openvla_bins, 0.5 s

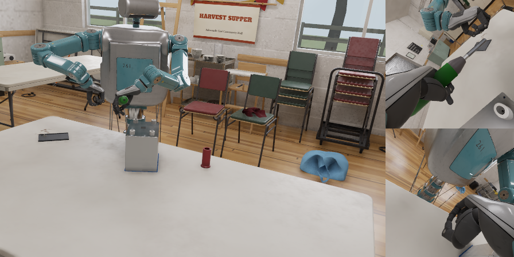R -486 -110 1757, -5 94 34, 68 -22 70, 0, tips 18 39 106, 20 52 108, 7 44 68. L -320 -70 1558, -21 97 13, 97 19 16, 0, tips 18 -62 117, 22 -68 124, 5 -38 120. Base. Camera 1459, 7 -94 -33

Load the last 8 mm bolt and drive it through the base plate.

173 105 124 125 194 150 0 128 128 128 128 128 128 128 128 128 111 127 159 144 126 132 0 128 128 128 128 128 128 128 128 128 128 128 128
